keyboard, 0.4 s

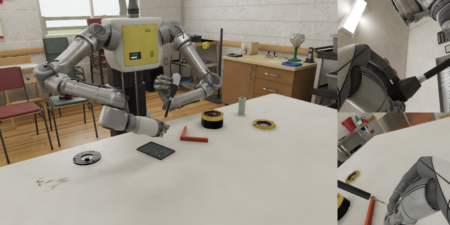R -36 439 1030, 37 44 82, 89 10 -45, 0, tips 19 44 123, 20 57 124, 7 47 73, -11 44 66. L 12 305 1131, 59 -18 -78, 74 51 44, 27, tips 15 -29 134, 25 -73 135, 7 -73 135, -11 -72 131. Base. Camera 583, -1 35 94, 100 2 0

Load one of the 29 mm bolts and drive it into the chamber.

R> d1 w1 thumb -1 -5 0 index -1 5 0 middle 0 0 4 ring 0 -1 4 L> d45 w54 i5 e5 l5 x15
